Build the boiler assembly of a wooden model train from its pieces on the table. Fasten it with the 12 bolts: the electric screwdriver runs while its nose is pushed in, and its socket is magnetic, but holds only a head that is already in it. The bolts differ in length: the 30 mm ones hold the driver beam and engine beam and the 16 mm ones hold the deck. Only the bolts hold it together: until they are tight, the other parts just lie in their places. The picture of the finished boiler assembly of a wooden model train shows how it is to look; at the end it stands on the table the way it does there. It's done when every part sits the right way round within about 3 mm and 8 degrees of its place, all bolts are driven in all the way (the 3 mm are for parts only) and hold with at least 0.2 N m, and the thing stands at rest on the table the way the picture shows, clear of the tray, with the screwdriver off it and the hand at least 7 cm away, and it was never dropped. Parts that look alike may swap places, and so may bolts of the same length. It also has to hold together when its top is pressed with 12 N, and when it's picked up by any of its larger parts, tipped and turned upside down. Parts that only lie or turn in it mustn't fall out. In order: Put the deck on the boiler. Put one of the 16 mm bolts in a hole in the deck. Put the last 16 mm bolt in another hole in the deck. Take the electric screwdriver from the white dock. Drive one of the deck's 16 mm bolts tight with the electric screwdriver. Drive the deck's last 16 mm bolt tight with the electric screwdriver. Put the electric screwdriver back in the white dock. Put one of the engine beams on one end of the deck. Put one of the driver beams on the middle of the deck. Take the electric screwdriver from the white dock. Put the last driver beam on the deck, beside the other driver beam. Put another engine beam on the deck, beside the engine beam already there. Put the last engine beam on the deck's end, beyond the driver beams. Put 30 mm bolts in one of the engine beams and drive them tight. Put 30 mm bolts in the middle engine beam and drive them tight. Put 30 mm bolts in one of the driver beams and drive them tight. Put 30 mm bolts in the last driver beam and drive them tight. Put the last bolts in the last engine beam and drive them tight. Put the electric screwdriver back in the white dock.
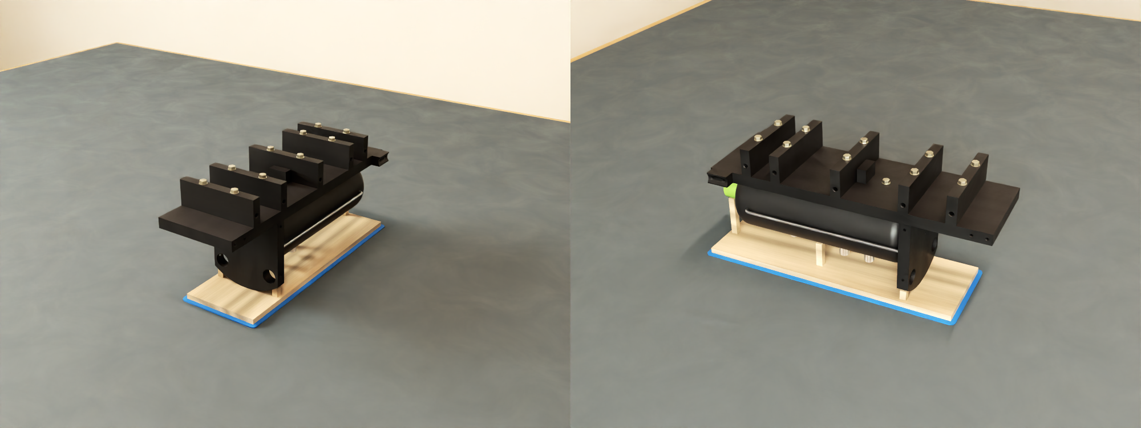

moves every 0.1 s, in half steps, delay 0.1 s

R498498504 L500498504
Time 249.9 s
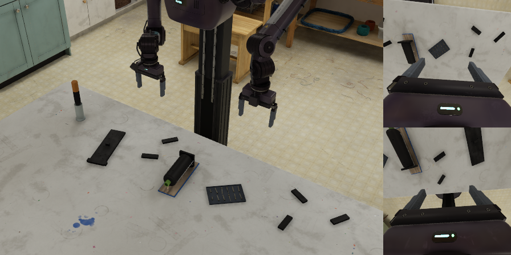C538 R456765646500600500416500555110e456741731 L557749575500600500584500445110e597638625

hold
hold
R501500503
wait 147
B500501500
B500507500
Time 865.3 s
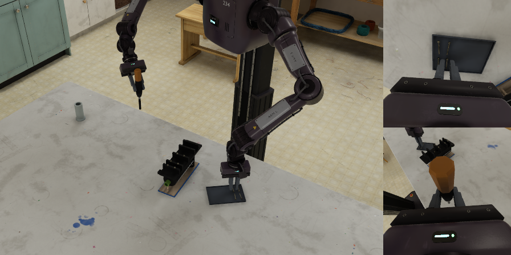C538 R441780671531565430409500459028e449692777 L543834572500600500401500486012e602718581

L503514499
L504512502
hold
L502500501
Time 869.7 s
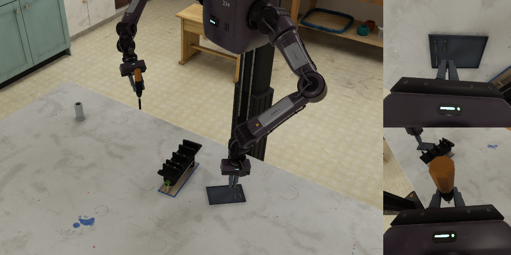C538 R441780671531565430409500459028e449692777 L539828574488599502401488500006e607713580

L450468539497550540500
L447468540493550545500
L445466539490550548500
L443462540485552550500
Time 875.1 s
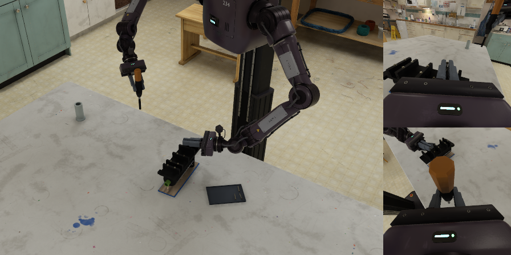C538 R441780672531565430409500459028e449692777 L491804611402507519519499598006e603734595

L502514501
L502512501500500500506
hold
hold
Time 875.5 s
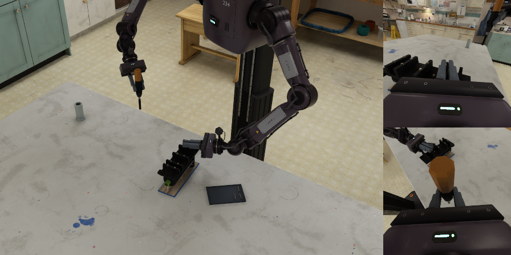C538 R441780672531565430409500459028e449692777 L491807611402507519519499598006e602736596

hold
hold
hold
hold
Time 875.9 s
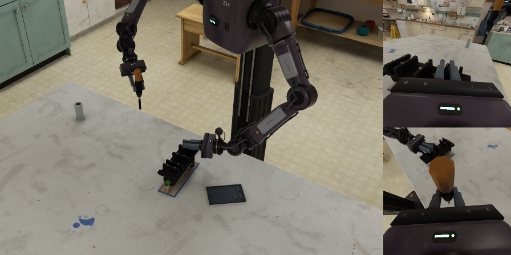C538 R441780672531565430409500459028e449692777 L491807611402507519519499598012e602736596

hold
hold
hold
hold
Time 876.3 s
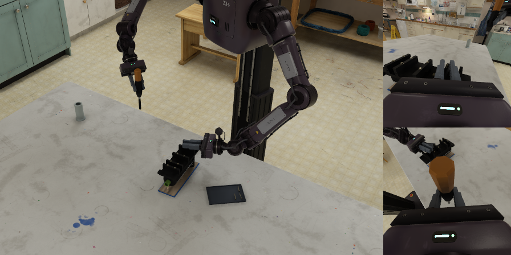C538 R441780672531565430409500459028e449692777 L491807611402507519519499598012e602735596

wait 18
L509494500
L521484496
L534472493503500497500
L539462491509498491500
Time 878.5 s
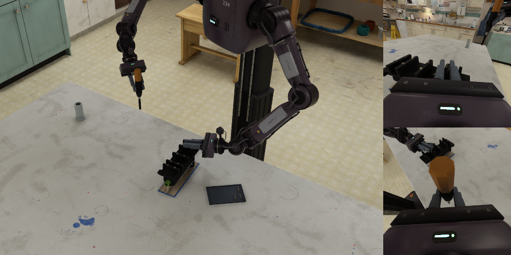C538 R441780672531564430409500459028e449692777 L493804610402508519519498598012e606732594

L543472486516496479500
L545498478527494464500e528436462
L544518474535492454500
L543526473540488450500
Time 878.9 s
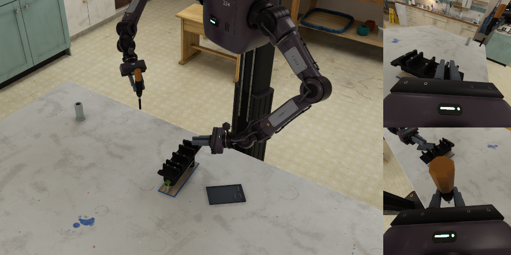C538 R441780672531565430409500459028e449692777 L503801606405526518512479597012e613718586

L544528474538482449500
L547528473536478448500
L551528472535474445503
L555528470534468443500
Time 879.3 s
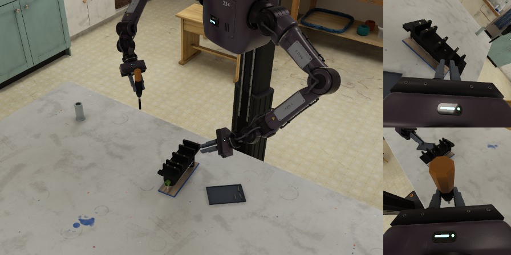C538 R441780671531565430409500459028e449692777 L512808600419556517484452586012e616707582

L559530469533462440500
L559530469528458440496
L560528468523454442500
L558526469519450443500
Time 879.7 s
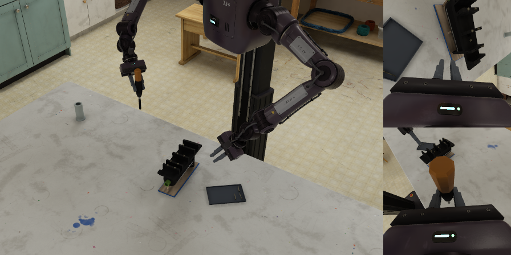C538 R441780671531565430409500459028e449692777 L525814593446583512439452563015e615702580

L557524470513450445500
L554522471508452451500
L553520473505454454500
L552520477500454454500
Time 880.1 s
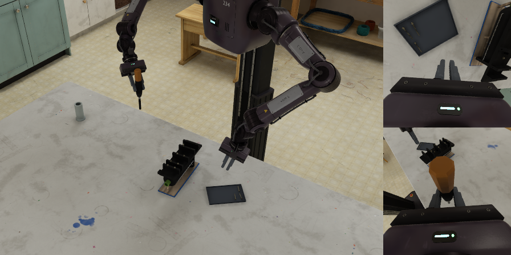C538 R441780671531565430409500459028e449692777 L537820586479598506407478530011e611706579

L548522475495454456500
L543530477494458460500
L535534485494468469500
L518536495496482483500
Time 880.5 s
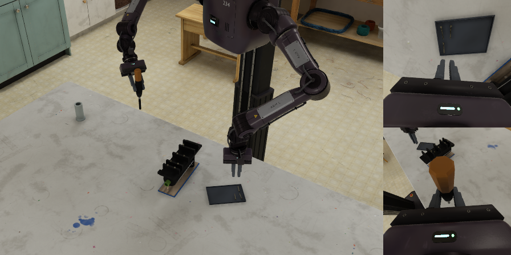C538 R441780671531565430409500459028e449692777 L547825580509600501400509498011e603716580

L506528501
hold
L501502503
hold
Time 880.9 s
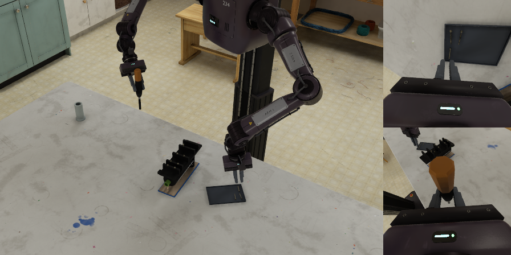C538 R441780671531565430409500459028e449692777 L549830580513599501401513492011e601718580

hold
hold
hold
hold
L502500501
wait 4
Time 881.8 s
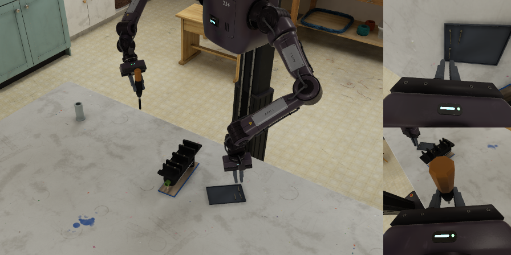C538 R441780671531565430409500459028e449692777 L549830580513599501401513493011e601719580

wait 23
L502500495
L503506479
L501512468
L500514465
L500514470
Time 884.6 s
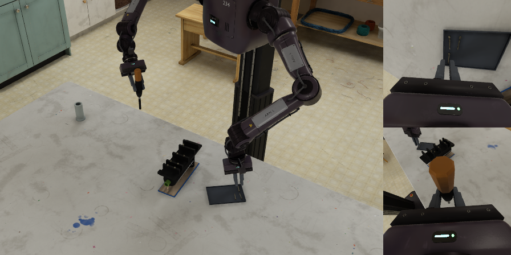C538 R441780672531565430409500459028e449692777 L548832575513599501401513493011e600719580

L504514482499502502500
L503514493
L504514500500500500500
L504510502
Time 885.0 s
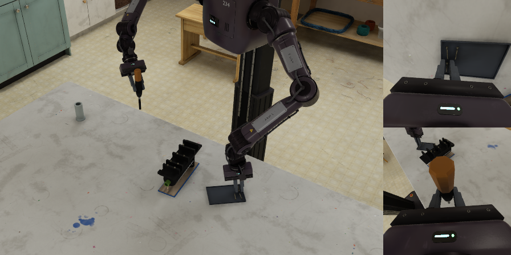C538 R441780671531565430409500459028e449692777 L549836571513599501401513494011e598721581

L502504501
hold
L502500501500500500496
hold
L502500501499500502496
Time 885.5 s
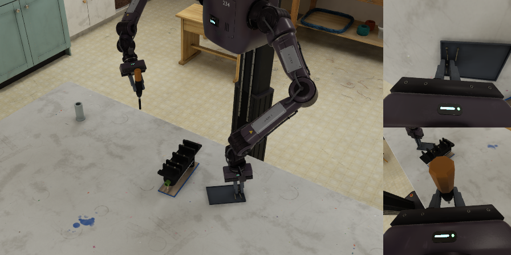C538 R441780672531565430409500459028e449692777 L549836571513599501401513493011e598721581

hold
L500502500500500500497
L502502501500500500500
hold
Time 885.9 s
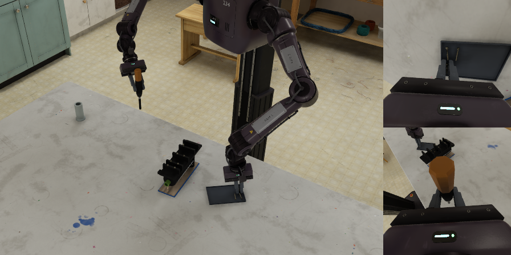C538 R441780672531565430409500459028e449692777 L549836571513599501401513493006e598721581

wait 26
L502500501
L500488500
L499468502501502503500
L486458511506516511500
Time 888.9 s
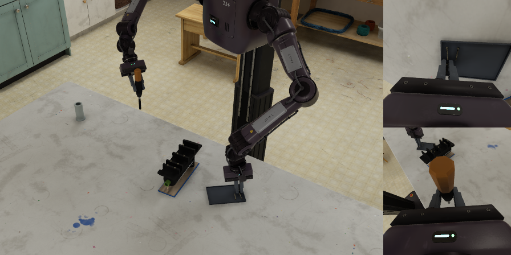C538 R441780671531565430409500459028e449692777 L549835571512599501401512494006e600719580

L472462523514534524500
L462468531518546534500
L457470533515550540500
L455470533511552544500
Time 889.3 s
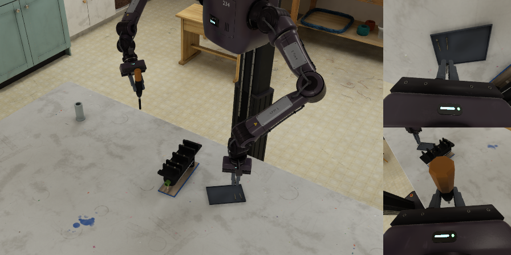C538 R441780672531565430409500459028e449692777 L542827576494599510402493521006e606712579

L453470532508552547500
L452468535504552550500
L450466539502554555500
L448464538496554559500
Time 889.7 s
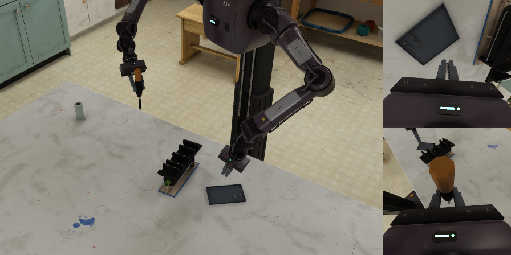C538 R441780671531565430409500459028e449692777 L531820583466591522427460555006e611706579

L446460538490552561500
L447460540485550563500
L450460539482546566500
L453460538479540567500
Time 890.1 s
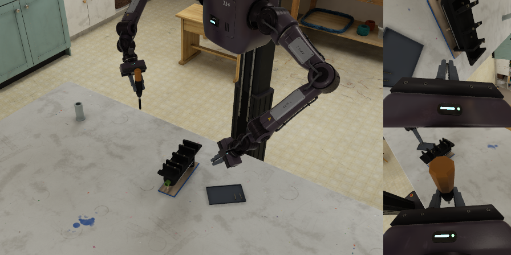C538 R441780671531565430409500459028e449692777 L519811592439571535478443579006e613706580

L453460536475534567500
L454460534474528565500
L458462532473524562500
L460462531472518560500
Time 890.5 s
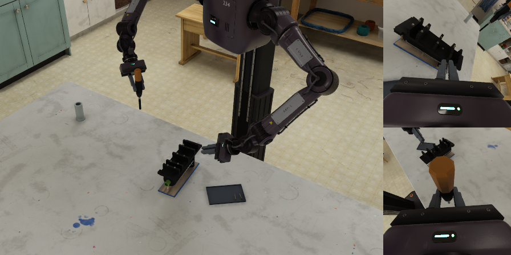C538 R441780671531565430409500459028e449692777 L509802599420542542525460588006e612712582

L460462531470514559500
L464474528471510555500
L470490524476506550500
L481508518482502536500
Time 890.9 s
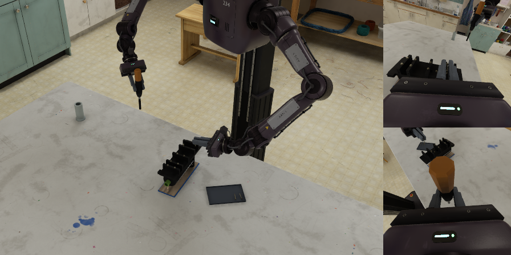C538 R441780672531565430409500459028e449692777 L500796606411515544544496590006e608722586

L494524508
L499522502498500504500
hold
hold
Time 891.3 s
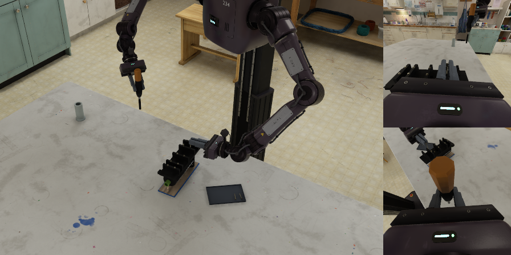C538 R441780672531565430409500459028e449692777 L498800607410506544544506589006e605727589

hold
hold
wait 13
L504500502
L504502500498500499500
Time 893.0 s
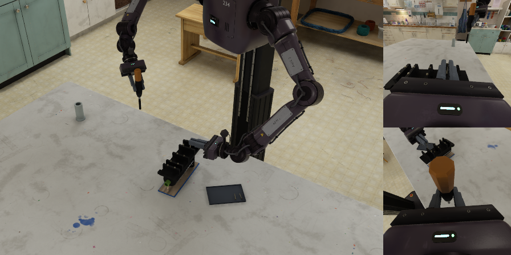C538 R441780672531565430409500459028e449692777 L498800607410507544544506589006e605727589

L503504499
L502502501
L501502503
L502504501
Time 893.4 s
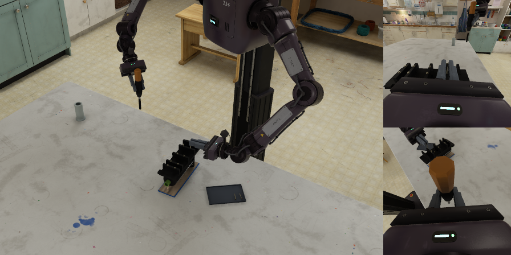C538 R441780672531565430409500459028e449692777 L498801607410507544544507589006e605727589

hold
L504502502
L502504501
hold
